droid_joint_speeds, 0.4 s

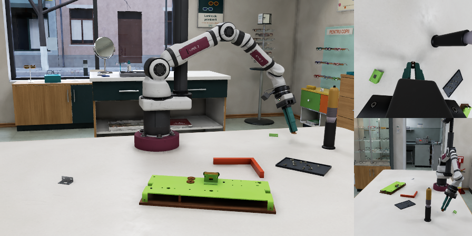R joints -96 58 72 -48 55 12, 46 544 50, 39 18 -90, 92 -1 40, 10. Camera 1318 -231 385, -95 22 -20, 23 97 1

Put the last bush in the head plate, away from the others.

[-0.18, 0.00, 0.21, -0.55, 0.51, -0.76, 1.00]
